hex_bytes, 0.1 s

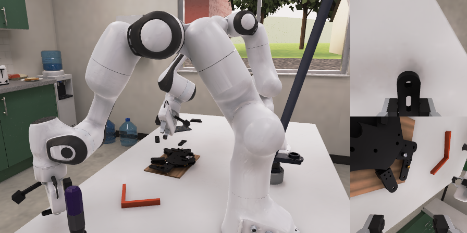R -55 406 1185, -24 72 -65, -15 -69 -70, 56. L -373 491 742, 0 100 0, -51 0 86, 21. Camera 545, 0 26 96, 100 1 0

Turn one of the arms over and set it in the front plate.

7D880C7F67977FC8B84E6800800800800800800C95
